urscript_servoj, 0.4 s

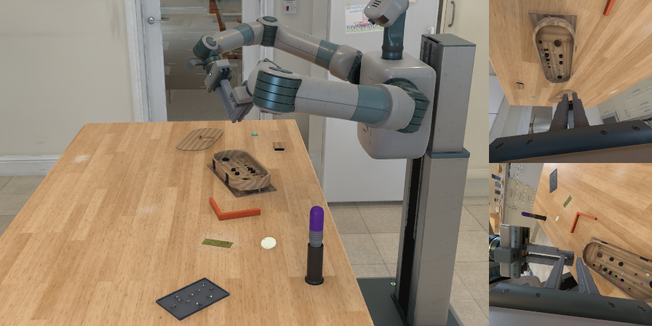R joints 110 40 -106 95 -32 72 13, 546 -91 1021, -35 61 -71, 35 -62 -71, 28. L joints 107 30 -96 127 -110 49 -131, 535 -72 1005, 35 -62 -71, 87 49 0, 11. Torso joints 598. Base. Camera 562 1777 1562, -3 -93 -36, -100 3 -1
servoj([1.9178, 0.7063, -1.8512, 1.6595, -0.5574, 1.2519, 0.2354]) # right
rq_move(199) # right
servoj([1.8620, 0.5206, -1.6760, 2.2189, -1.9182, 0.8512, -2.2780]) # left
rq_move(234) # left
set_torso([0.598])
set_base([0.000, 0.000, 0.0000])

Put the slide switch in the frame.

servoj([1.9157, 0.7060, -1.8500, 1.6582, -0.5550, 1.2524, 0.2352]) # right
rq_move(233) # right
rq_move(241) # left
